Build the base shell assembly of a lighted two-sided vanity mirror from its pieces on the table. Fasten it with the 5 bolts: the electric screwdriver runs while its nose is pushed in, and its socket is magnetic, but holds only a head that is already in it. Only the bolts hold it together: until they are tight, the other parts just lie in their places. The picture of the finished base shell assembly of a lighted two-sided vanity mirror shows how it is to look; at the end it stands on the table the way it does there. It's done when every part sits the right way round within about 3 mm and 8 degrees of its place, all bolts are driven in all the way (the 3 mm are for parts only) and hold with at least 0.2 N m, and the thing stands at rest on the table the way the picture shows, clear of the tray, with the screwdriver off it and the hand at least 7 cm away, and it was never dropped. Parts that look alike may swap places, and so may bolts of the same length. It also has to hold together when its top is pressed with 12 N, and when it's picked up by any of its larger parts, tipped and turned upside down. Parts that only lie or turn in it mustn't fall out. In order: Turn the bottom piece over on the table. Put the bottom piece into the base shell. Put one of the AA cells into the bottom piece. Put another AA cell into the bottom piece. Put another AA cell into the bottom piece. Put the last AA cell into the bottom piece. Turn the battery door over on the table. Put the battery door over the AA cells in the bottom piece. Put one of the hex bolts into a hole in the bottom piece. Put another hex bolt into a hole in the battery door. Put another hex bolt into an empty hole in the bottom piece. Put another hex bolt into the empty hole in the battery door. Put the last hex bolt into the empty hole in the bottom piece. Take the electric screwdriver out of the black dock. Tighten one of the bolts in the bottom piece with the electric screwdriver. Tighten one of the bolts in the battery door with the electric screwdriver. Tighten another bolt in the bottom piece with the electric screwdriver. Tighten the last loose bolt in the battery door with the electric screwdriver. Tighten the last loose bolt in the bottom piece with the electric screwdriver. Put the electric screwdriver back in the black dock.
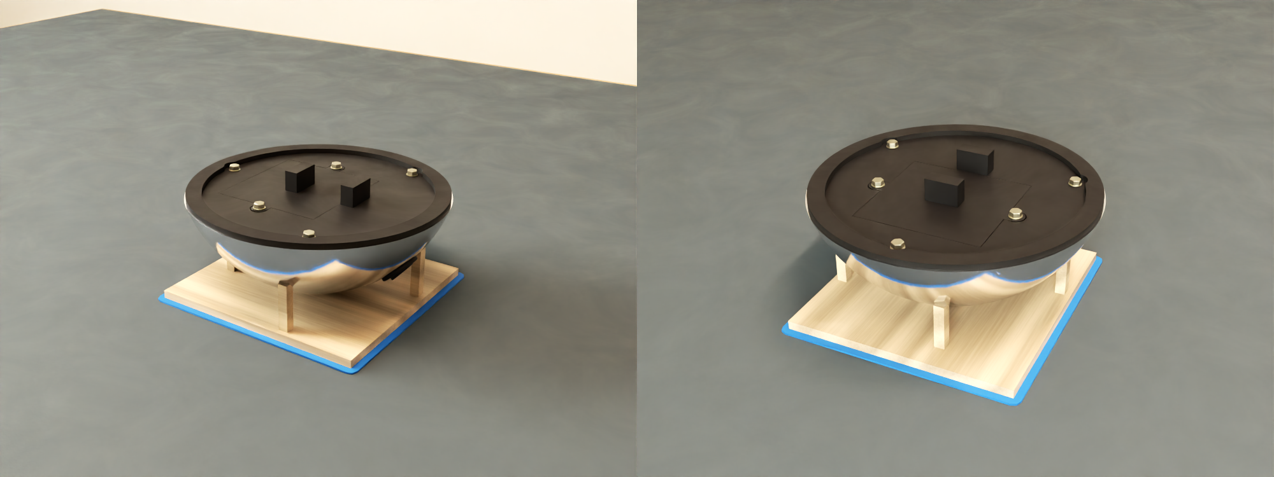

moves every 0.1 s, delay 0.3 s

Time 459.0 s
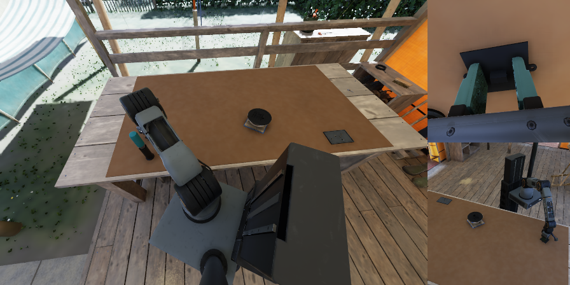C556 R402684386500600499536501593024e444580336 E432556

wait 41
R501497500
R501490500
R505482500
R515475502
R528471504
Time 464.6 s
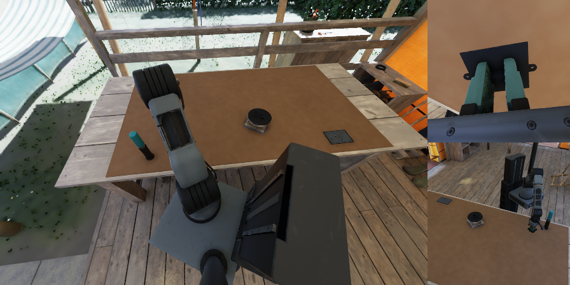C556 R440660392499600499539501592017e468557331 E432556

R553498508500501499500
R552500509500501500500
R552500509500502500500
R553500509
R553500509
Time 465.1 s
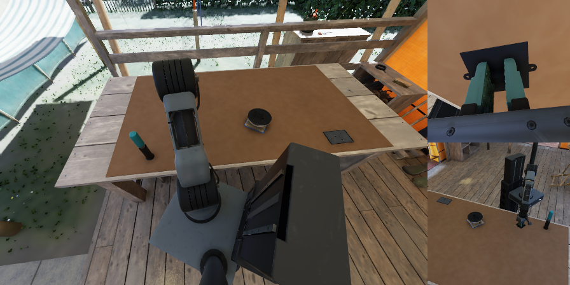C556 R467657397500600499540501591017e481554332 E432556

R552500509500501499500
R553500508
R553500508500502500500
R552500508
R551500508
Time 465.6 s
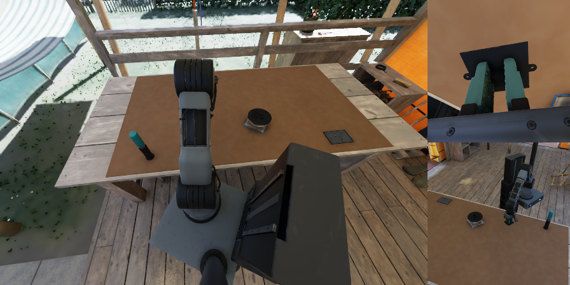C556 R494657401499600499542501591017e493556334 E432556

R552500509501501499500
R553501509
R552502508500502499500
R552503508
R552504508
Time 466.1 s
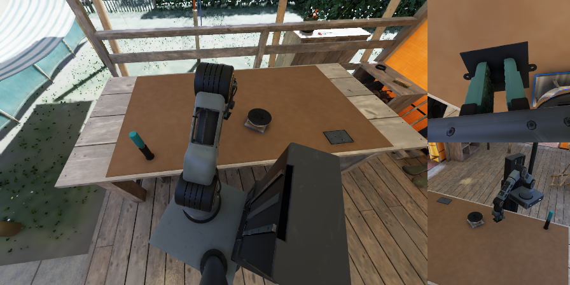C556 R522657406499600500544501590017e505562338 E432556

R551505508500501500500
R551505508
R549505508501501500500
R545505507501501499500
R538504506500501499500
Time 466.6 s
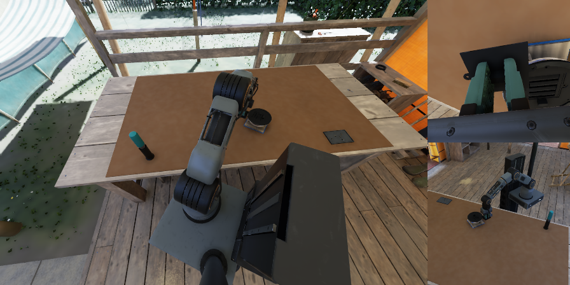C556 R549659410499600499546501589017e518574342 E432556

R527506505500501500500
R517508503
R507508501
R502506501
R500503501
